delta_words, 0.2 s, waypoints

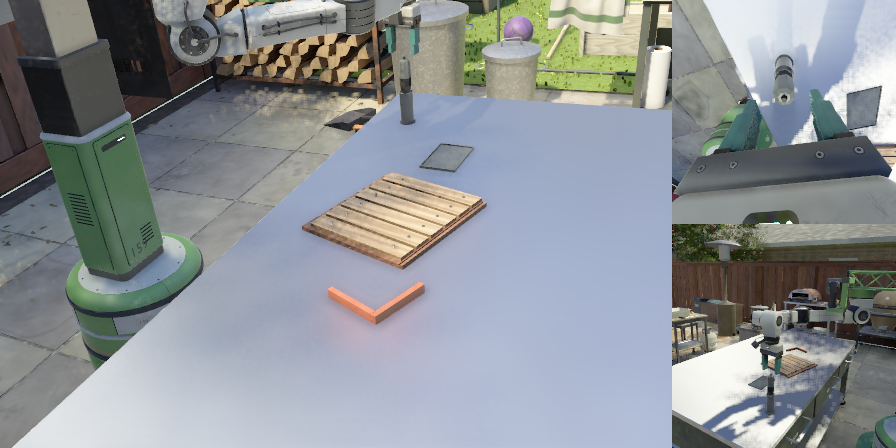R 130 579 1957, 0 100 0, 83 0 -56, 62. Base. Camera 1559, -5 50 87, 99 10 0

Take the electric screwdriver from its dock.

R down 22 tipaway 0 B500500500
